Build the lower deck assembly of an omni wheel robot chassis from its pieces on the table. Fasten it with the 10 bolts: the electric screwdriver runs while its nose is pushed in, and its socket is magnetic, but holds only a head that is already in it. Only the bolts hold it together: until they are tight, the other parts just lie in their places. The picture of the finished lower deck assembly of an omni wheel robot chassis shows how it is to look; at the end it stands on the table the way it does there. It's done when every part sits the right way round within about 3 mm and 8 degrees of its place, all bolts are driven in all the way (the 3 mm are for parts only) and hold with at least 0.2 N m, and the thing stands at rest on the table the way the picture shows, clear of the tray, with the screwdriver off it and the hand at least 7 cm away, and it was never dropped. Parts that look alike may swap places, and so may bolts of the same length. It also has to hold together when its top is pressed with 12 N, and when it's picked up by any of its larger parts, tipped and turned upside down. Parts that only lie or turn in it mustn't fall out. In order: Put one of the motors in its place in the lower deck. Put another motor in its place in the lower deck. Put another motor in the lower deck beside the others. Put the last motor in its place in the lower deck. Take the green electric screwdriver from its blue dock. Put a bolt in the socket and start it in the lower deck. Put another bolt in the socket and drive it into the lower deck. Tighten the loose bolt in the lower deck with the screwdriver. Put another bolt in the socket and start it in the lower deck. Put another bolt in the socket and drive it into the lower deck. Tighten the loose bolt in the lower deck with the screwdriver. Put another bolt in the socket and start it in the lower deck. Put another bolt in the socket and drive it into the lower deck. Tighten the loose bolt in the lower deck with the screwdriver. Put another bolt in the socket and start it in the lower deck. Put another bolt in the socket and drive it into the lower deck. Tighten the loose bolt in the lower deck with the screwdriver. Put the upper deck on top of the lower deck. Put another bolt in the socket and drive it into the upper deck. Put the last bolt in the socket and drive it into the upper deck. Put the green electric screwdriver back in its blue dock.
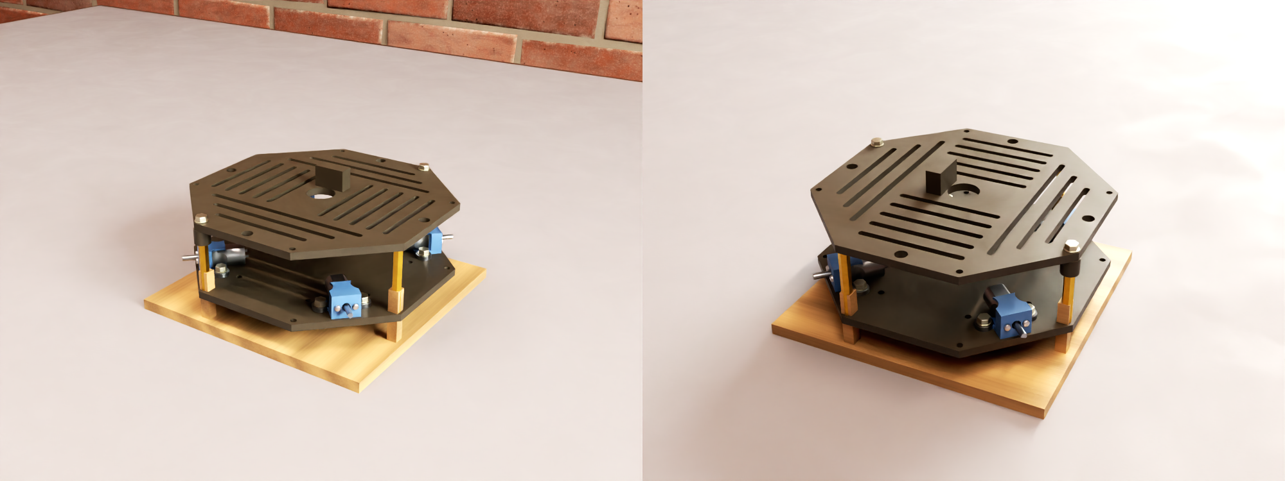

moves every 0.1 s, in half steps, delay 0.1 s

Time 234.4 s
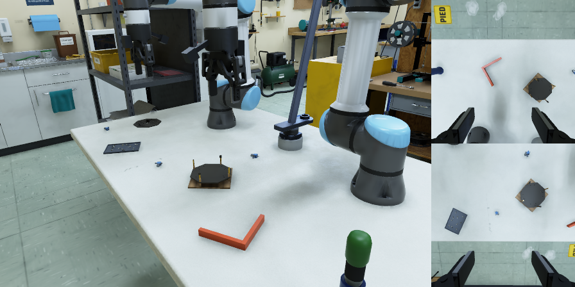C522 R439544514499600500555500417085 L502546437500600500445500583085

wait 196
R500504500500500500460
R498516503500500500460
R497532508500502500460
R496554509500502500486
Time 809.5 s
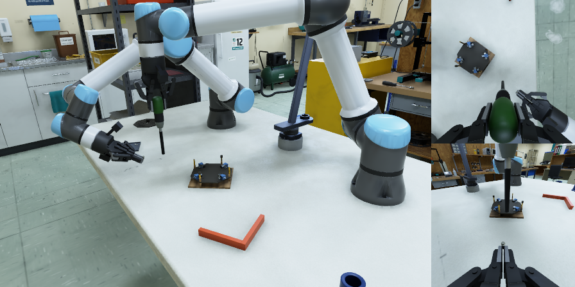C522 R428616505589545492491501400002 L450567502499600499412499452036

R548506494
R569500492
R570500490
R552500492
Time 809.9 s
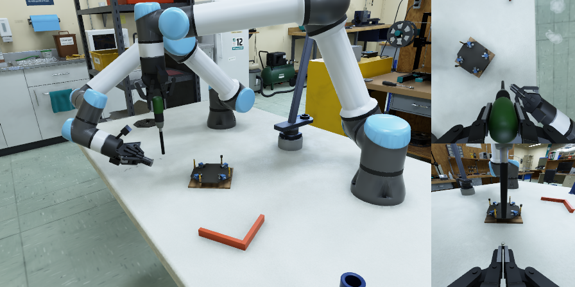C522 R440617503590543491490500401002 L450567502499600499412499452036

R531500497
R513498499
hold
hold
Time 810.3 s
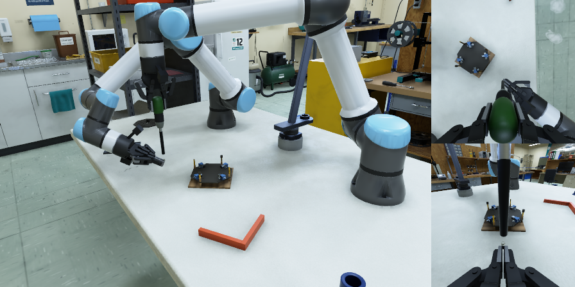C522 R446617502590544490489500401002 L450567502499600499412499452036

hold
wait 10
L500502500
L502510501
L502514501
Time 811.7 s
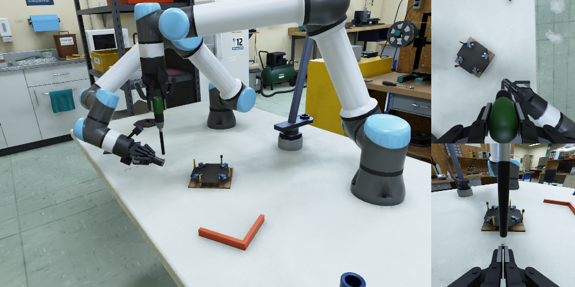C522 R446617502590544490489500401002 L450568502499600499412499452036

L502514501
L501514498
L500510500
L500506500
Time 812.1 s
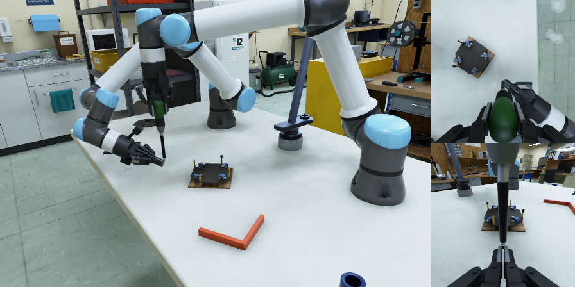C522 R446617502590544490489500401002 L450571502499600499412499452036

hold
L500502500
L500502500
L500502500500508500500
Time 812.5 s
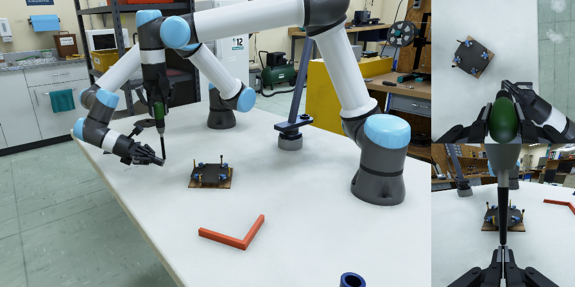C522 R446617502589544490489500401002 L450572502499600499412499453036

L500502500500526500500
L500502500500542500500
L502500501500546500500
L500500500500544500500
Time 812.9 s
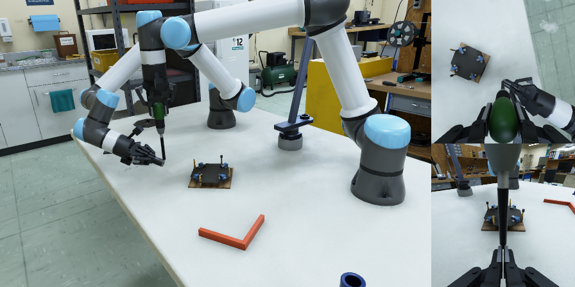C522 R446617502589544490489500401002 L450572502499600500403499477036

L500500500500544500500
L500498500501544498500
L500498500500546497500
L500498500500546497500
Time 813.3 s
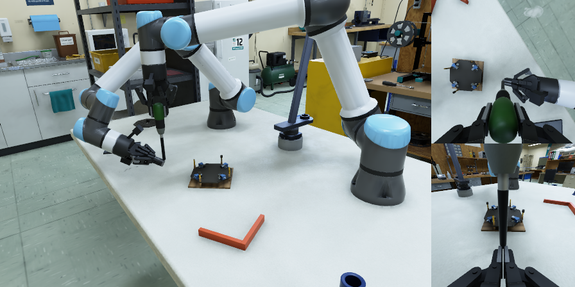C522 R446617502590543490489500401002 L450573502499600500401499512036

L503498500501544498500
L503498500501544498500
L500498500501546498500
L499498502500546497500
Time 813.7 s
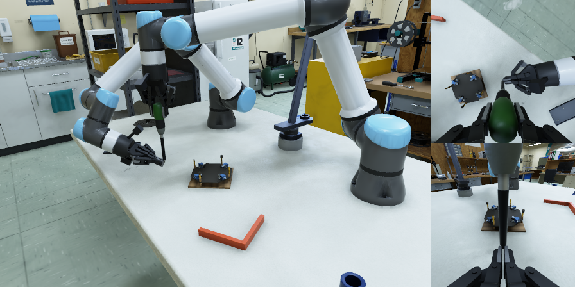C522 R446617503590543490489500401002 L450573502499600500411499546036

L500498500498544499500
L502498501500544500500
L501498498501544498500
L500500500501544498500
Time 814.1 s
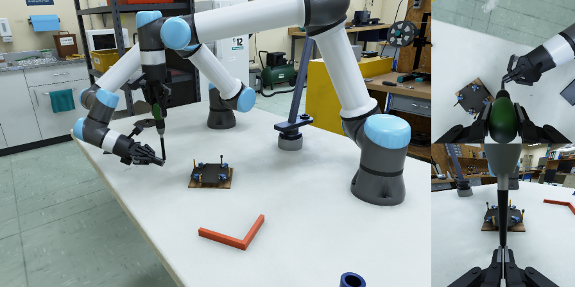C522 R446617502590543490489500401001 L450573502499600500432499573036

L500500500501544498500
L499500502500536500500
L500500500500518500500
L500498500500494500500
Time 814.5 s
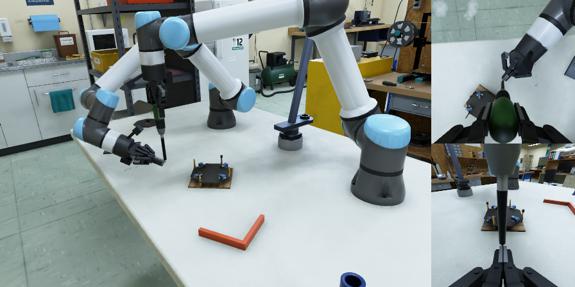C522 R446617502590544490489500401000 L450573502500600501452499588036

hold
hold
hold
hold
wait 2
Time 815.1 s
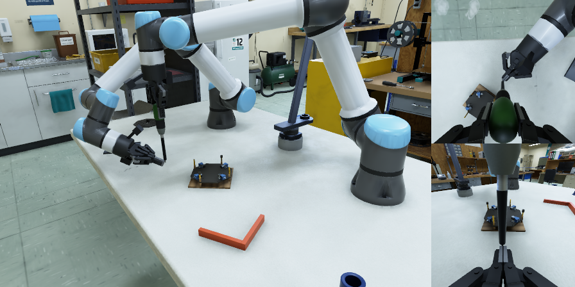C522 R446617502590544490489500401000 L450573502500600501448499586036

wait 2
L500496500
L500490500
L500486500
L500486500
L500490500
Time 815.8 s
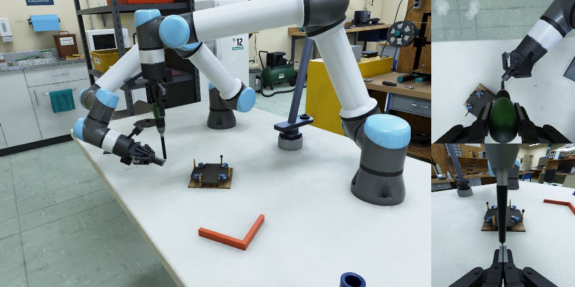C522 R446617502590544490489500401000 L450571502500600501448499586036

hold
hold
hold
hold
hold
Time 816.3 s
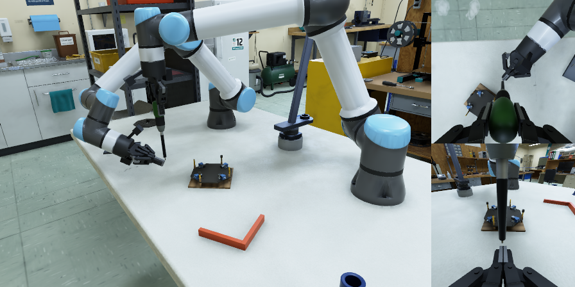C522 R446617502590544490489500401000 L450570502500600501448499586036

hold
hold
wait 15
R500500500500500500514
R500500500500500500509
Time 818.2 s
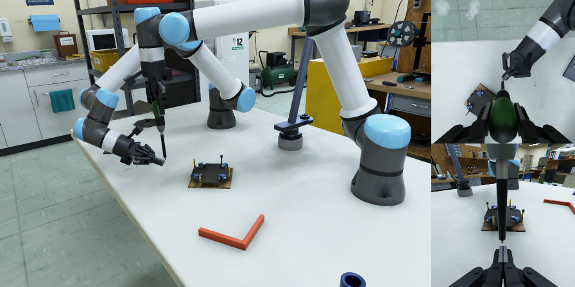C522 R446617502590544490489500401000 L450570502500600501448499586036

hold
hold
L500492500
L500482500
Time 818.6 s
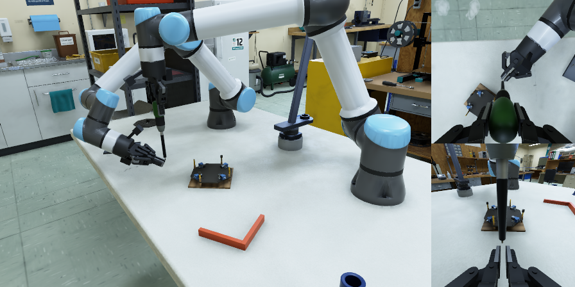C522 R446617502590544490489500401008 L450570502500600501448499586036

L507476497500498500500
L519480494500496500500
R504498498500498500500 L537488489500492500500
R515498493502492501500 L560500483500486500500
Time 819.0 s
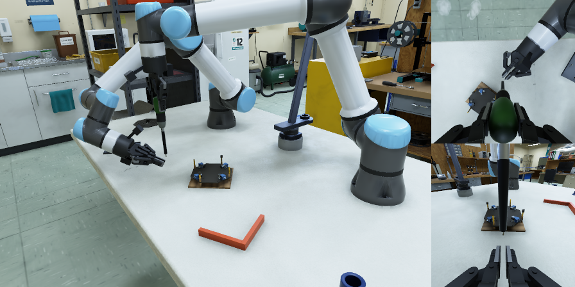C522 R446617502590543491490500401008 L453566501500600501446499584036

R535496485503482502500 L576504478500482500500
R555494477505470503500 L585504476500480500500
R568492472505464503500 L589504474500478500500
R582496474505464503500 L590504475498478499500
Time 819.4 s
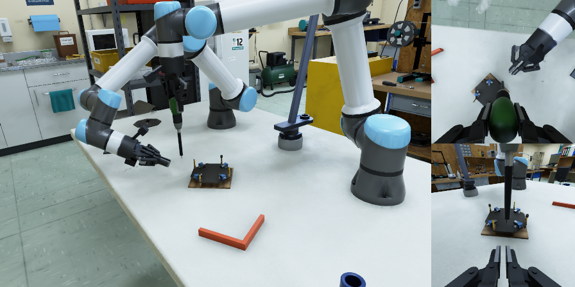C522 R455616499589545507506502400008 L470567496499600501435499576036

R586502484504472501500 L592504474499480497500
R581510503503486499500 L589504474499480497500
R570518512 L585506476500480500500
R555526512 L575508479500482500500
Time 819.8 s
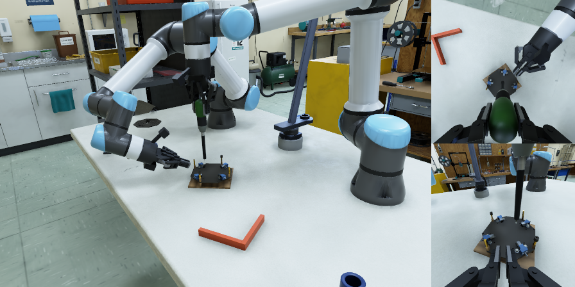C522 R475618497586546523523505403008 L492569490499600501422499563036

R538528509 L557520484498488499500
R519520504 L533538491498492499500
R507514500 L515544496
R502516501 L506538499
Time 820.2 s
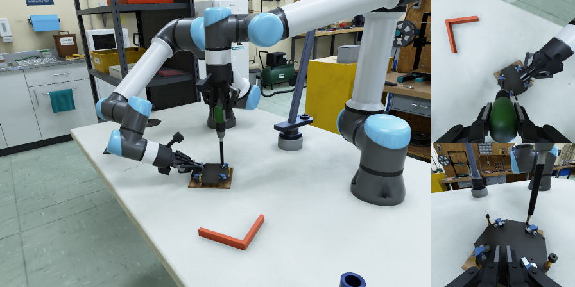C522 R480622498586546522523505403008 L501576488499600501418499558036

R503514502 L500524500
hold
hold
hold
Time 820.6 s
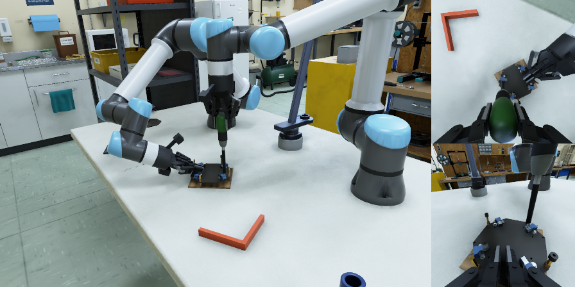C522 R480623498586545522522504403008 L501580488499600500418499558036

hold
hold
hold
hold
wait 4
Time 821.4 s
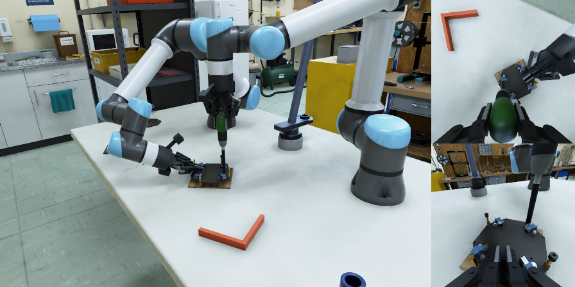C522 R480623498587545522522504403008 L501580488499600500418499558036

hold
hold
hold
hold
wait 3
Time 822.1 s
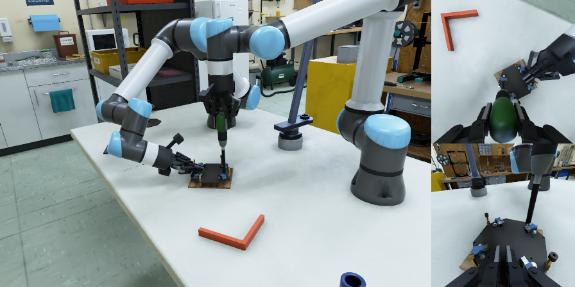C522 R480623498587545522522504403008 L501580488499600500418499558036

hold
hold
hold
hold
hold
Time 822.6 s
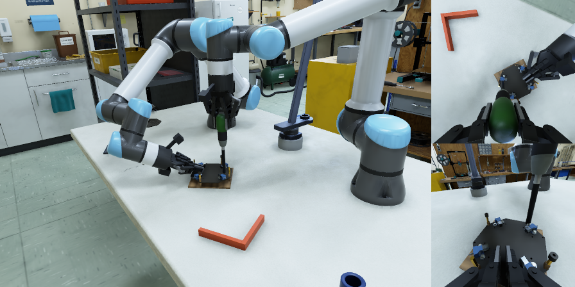C522 R480623498587545522522504403008 L501580488499600500418499558036

hold
L501500498
L501502498
L500504500
L500504500
L500504500
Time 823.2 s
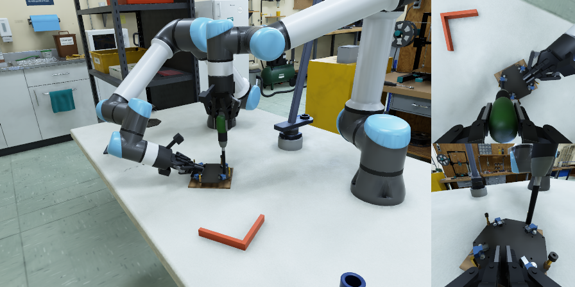C522 R480623498587545522522504403008 L501581488499600500418499558036

L500504500
hold
hold
hold
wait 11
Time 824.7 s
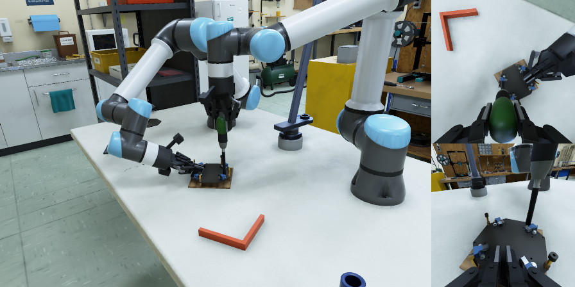C522 R480623498587545522522504403008 L501582488499600500418499558036

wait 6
L500500500
L500500497
hold
L500500500
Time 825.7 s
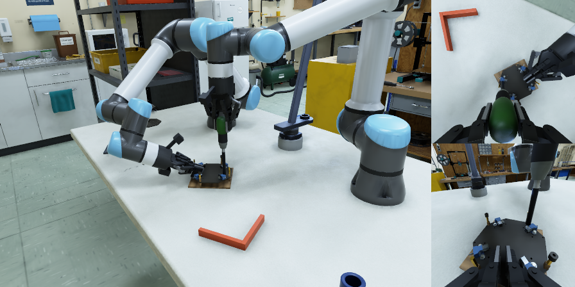C522 R480623498587545522522504403008 L501582487499600500418499558036

hold
L500500500
L500500500
hold
hold
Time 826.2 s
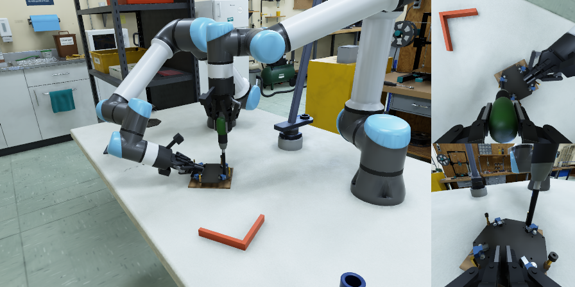C522 R480623498587545522522504403008 L501582487499600500418499558036

hold
hold
hold
hold
hold
L500500500
L500502500
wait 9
L499500502
L498500503
L497500500
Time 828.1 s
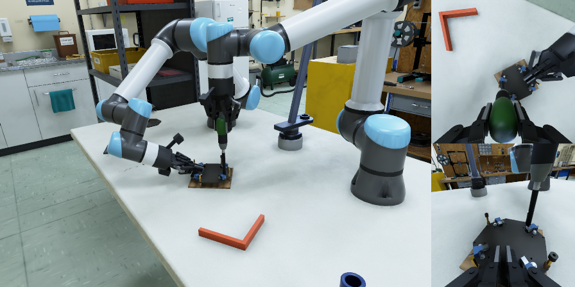C522 R480623498587545522522504403008 L501583488499600500418499558036

hold
L500500497
L500500497500500500500
L502500497
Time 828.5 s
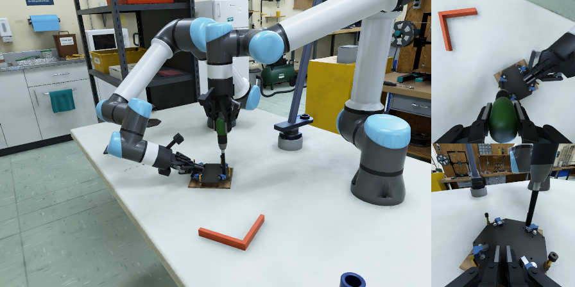C522 R480623498587545522522504403008 L501583487500600501418499558036

hold
L504500501
hold
L500500503
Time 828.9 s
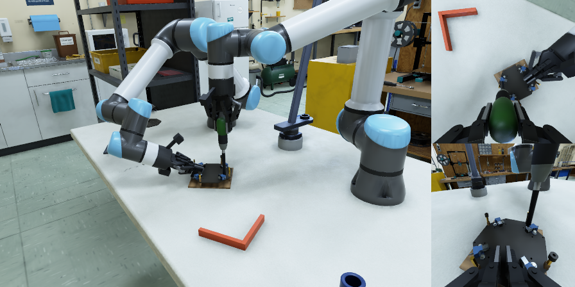C522 R480623498587545522522504403008 L501583487499600501418499558036

hold
L499500502
L497500500
hold
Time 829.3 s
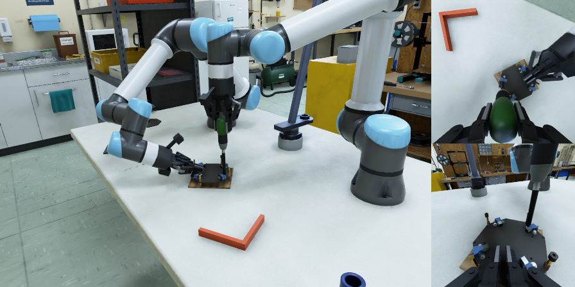C522 R480623498587545522522504403008 L501583488499600500418499558036

L498500499
L500500497
hold
L501500498
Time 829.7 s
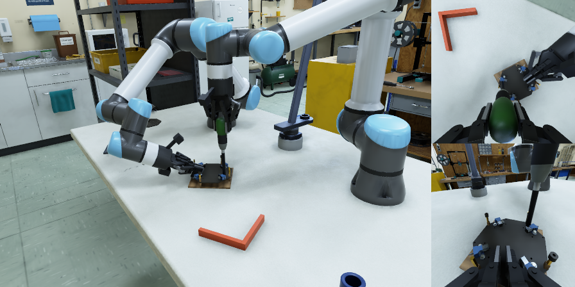C522 R480623498587545522522504403008 L501583487500600501418499558036

L502500501
hold
hold
hold
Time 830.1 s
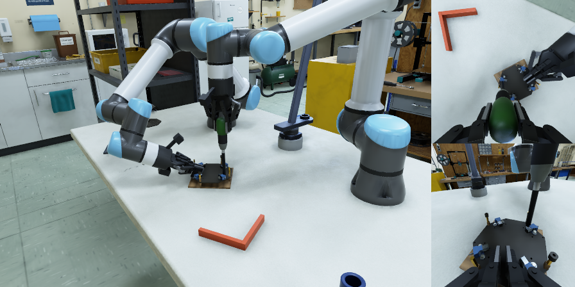C522 R480623498587545522522504403008 L501583487499600501418499558036

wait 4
L500506500
L500512500
hold
hold
hold
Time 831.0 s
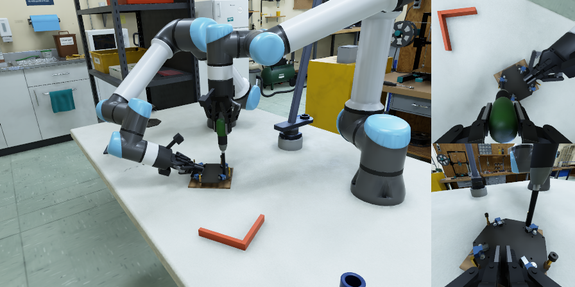C522 R480623498587545522522504403008 L501583487499600501418499558036

hold
hold
hold
hold
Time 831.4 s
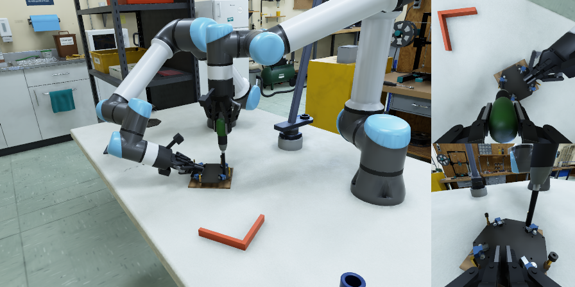C522 R480623498587545522522504403008 L501583487499600501418499558036

hold
hold
hold
L503502500
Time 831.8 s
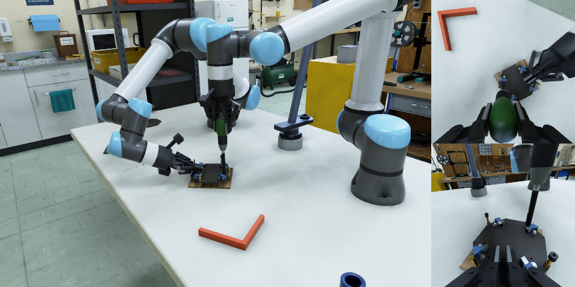C522 R480623498587545522522504403008 L501583487499600501418499558036

L503498500
hold
L500502500
hold
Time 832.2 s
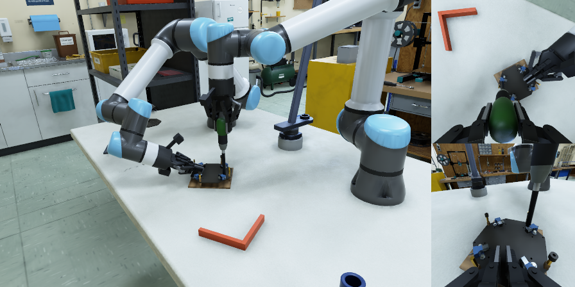C522 R480623498587545522522504403008 L501583487499600501418499558036

hold
hold
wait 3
L502502501
L502502504497500500500
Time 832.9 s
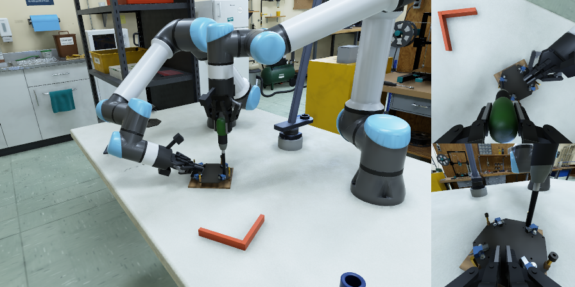C522 R480623498587545522522504403008 L501583488499600500418499558036

L505504506496500502500
L505504506496500502500
L504502505496500502500
L504502505496500502500
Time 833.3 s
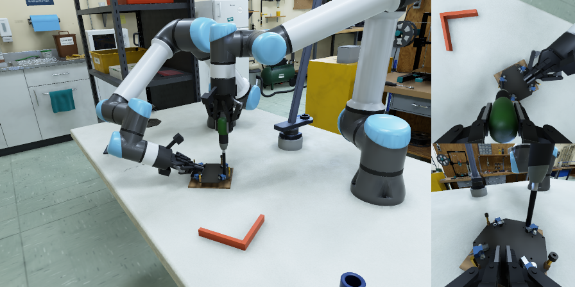C522 R480623498587545522522504403008 L502583489496600497418499558036

L504504505
L500504503497500500500
hold
hold
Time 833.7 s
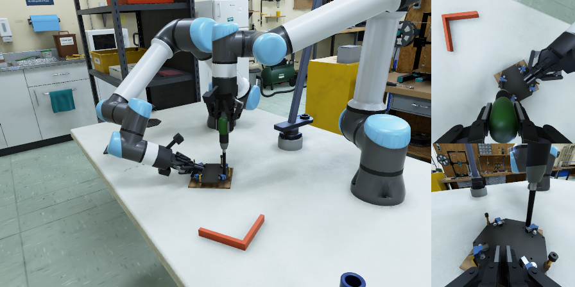C522 R480623498587545522522504403008 L502583490496600496418499558036

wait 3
L501506498
L501508498
L500508500
hold
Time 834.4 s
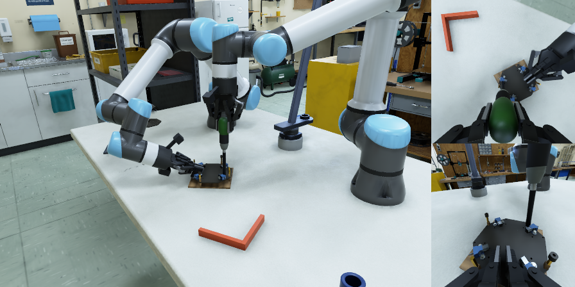C522 R480623498587545522522504403008 L503583490495600496418499558036

hold
L501508498
hold
hold
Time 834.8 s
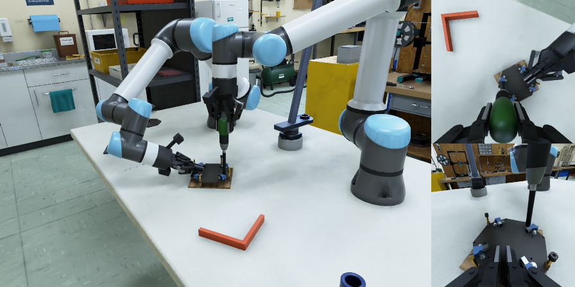C522 R480623498587545522522504403008 L503584490495600496418499558036

hold
hold
L500506500
hold
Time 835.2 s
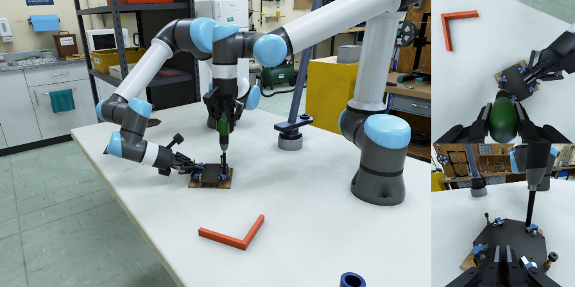C522 R480623498587545522522504403008 L503584490495600496418499558036

hold
hold
L500508500
hold
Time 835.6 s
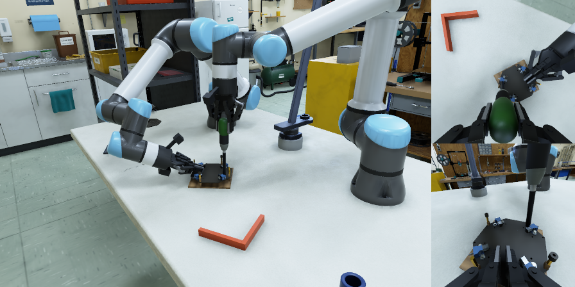C522 R480623498587545522522504403008 L503584490495600496418499558036

hold
hold
hold
hold
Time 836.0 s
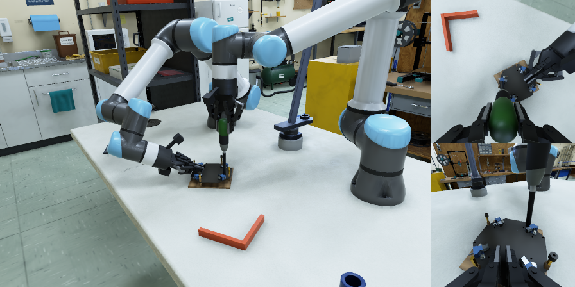C522 R480623498587545522522504403008 L503584490495600495418499558036

L500508500
hold
hold
hold
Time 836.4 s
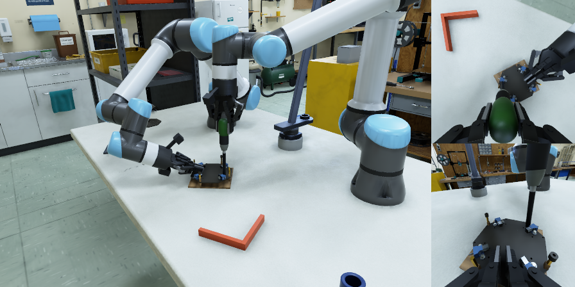C522 R480623498587545522522504403008 L503584490495600495418499558036

L501508498
hold
hold
hold
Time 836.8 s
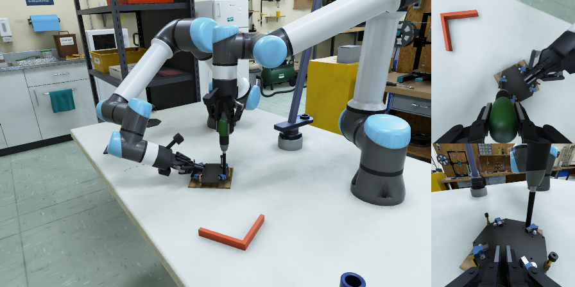C522 R480623498587545522522504403008 L503584490495600496418499558036

hold
L500508500
hold
hold
